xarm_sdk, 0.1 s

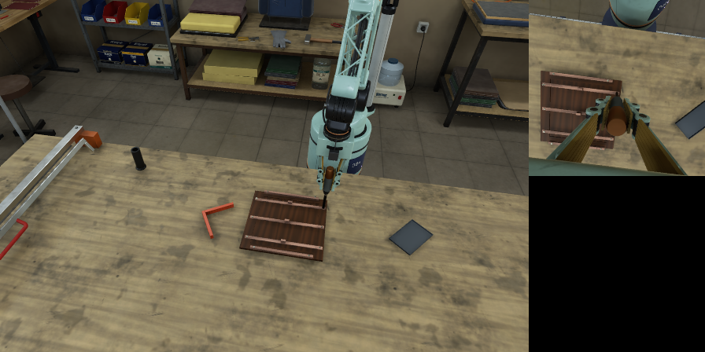R 278 -396 159, 0 0 -100, 77 64 0, 30. Base. Camera 856 -1169 1120, -56 45 -70, 63 78 0
arm.set_servo_cartesian([278.1, -396.3, 158.8, -179.9, 0.3, 129.7])
arm.set_gripper_position(144)
base.move(0.0, 0.0, 0.0)

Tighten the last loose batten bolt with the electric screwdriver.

arm.set_servo_cartesian([271.5, -401.2, 158.7, -183.0, 0.2, 129.7])
arm.set_gripper_position(2)
